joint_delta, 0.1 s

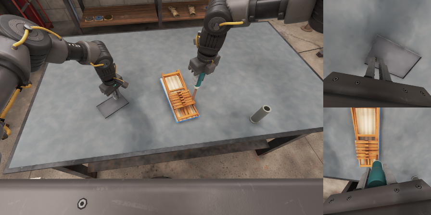R joints 104 17 -119 89 -65 13 -48, 569 -163 196, 1 0 -100, 50 -86 1, 34. L joints 88 15 -136 67 -46 15 -158, 606 243 26, 0 0 -100, -80 60 0, 12. Torso joints 768. Base. Head 0 58. Camera 120 0 689, 53 0 -85, 0 -100 0

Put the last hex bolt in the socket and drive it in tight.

R500501501502500500501466 L502496496478499518489500 B500500500
